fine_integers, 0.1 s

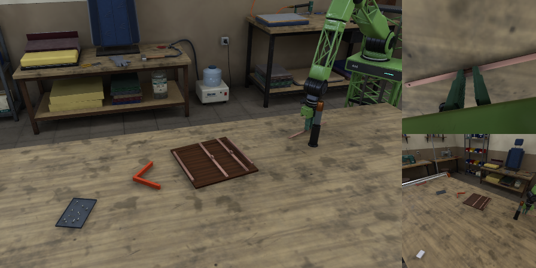R 835 8 6, 0 0 -100, -99 17 0, 17. Base. Camera 2313 709 874, -61 -62 -50, -71 70 -1
83499,818,624,20250,-24011,-1,1695,0,0,0

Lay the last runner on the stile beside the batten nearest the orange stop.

83497,817,2447,20252,-24019,12,1093,16,-17,0
